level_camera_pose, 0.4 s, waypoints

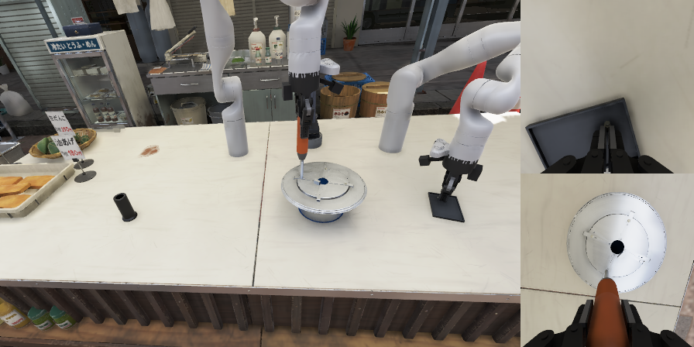R 94 298 629, 0 100 -1, 6 -1 -100, 31. L 534 546 600, 0 100 0, 62 0 78, 2. Camera 574, -4 58 82, 100 8 0
R523574407500600499506499400031 L633637400500600500562500578002

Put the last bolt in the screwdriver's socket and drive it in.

R523576407501600499506499400022 L633637400500600500562500578017
